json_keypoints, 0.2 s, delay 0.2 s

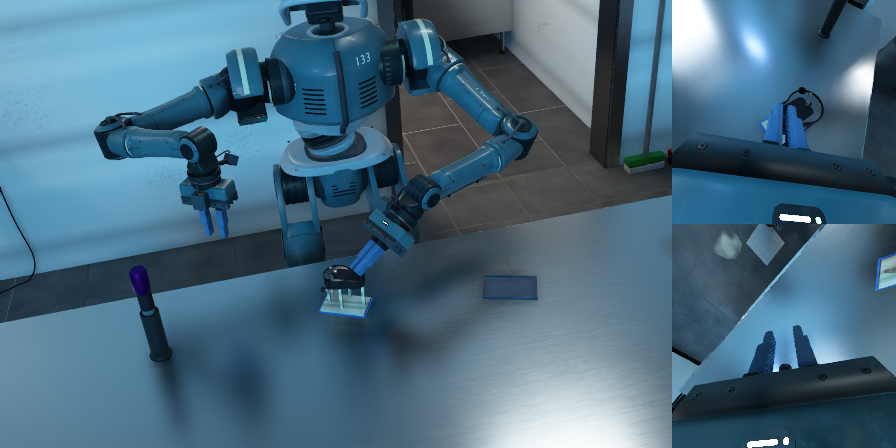R 372 -337 172, 0 0 -100, 52 85 0, 26. L 511 -57 103, 29 -78 -56, -94 -34 0, 6. Base. Camera 1921 -257 1130, -84 10 -54, 18 98 -10
{"right": {"points": [371.6, -337.3, 291.9, 359.7, -356.7, 171.8, 383.7, -317.5, 171.9]}, "left": {"points": [476.8, 36.1, 170.5, 499.0, -61.7, 103.3, 523.3, -52.8, 103.4]}, "base": [0.0, 0.0, 0.000]}

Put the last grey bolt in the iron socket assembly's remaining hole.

{"right": {"points": [371.7, -337.4, 291.8, 359.7, -356.7, 171.8, 383.7, -317.5, 171.9]}, "left": {"points": [475.5, 40.6, 161.4, 502.0, -60.9, 102.3, 520.8, -54.1, 102.4]}, "base": [0.1, -0.1, 0.000]}
